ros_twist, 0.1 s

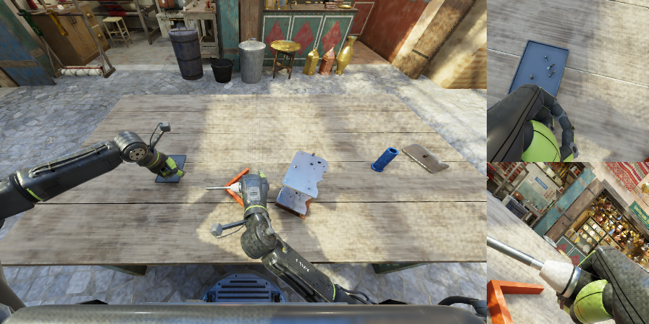R 419 -15 90, 64 -3 -77, 77 8 63, 0, tips 15 41 123, 21 47 124, 4 45 121, -12 47 122, -27 89 109. L 475 222 63, -16 -61 -78, -69 -49 53, 0, tips 18 -40 106, 19 -52 108, 7 -45 63, -10 -43 56, -22 -42 51. Base. Head 0 50. Camera 99 2 590, 64 0 -77, 0 -100 0

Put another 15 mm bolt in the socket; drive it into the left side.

right_twist: {linear: {x: 0.000, y: 0.000, z: 0.000}, angular: {x: 0.00, y: 0.00, z: 0.00}}
right_gripper: {position: 0.000}
right_thumb: {thumb_x: 0.000, thumb_y: 0.000, thumb_z: 0.000}
right_index: {index_x: 0.000, index_y: 0.000, index_z: 0.000}
right_middle: {middle_x: 0.000, middle_y: 0.000, middle_z: 0.000}
right_ring: {ring_x: 0.000, ring_y: 0.000, ring_z: 0.000}
right_little: {little_x: 0.000, little_y: 0.000, little_z: 0.000}
left_twist: {linear: {x: -0.028, y: -0.033, z: 0.021}, angular: {x: -0.25, y: 0.00, z: -0.33}}
left_gripper: {position: 0.000}
left_thumb: {thumb_x: 0.000, thumb_y: 0.000, thumb_z: 0.000}
left_index: {index_x: 0.000, index_y: 0.000, index_z: 0.000}
left_middle: {middle_x: 0.000, middle_y: 0.000, middle_z: 0.000}
left_ring: {ring_x: 0.000, ring_y: 0.000, ring_z: 0.000}
left_little: {little_x: 0.000, little_y: 0.000, little_z: 0.000}
cmd_vel: {linear: {x: 0.000, y: 0.000}, angular: {z: 0.00}}
head: {pan: 0.00, tilt: 0.00}
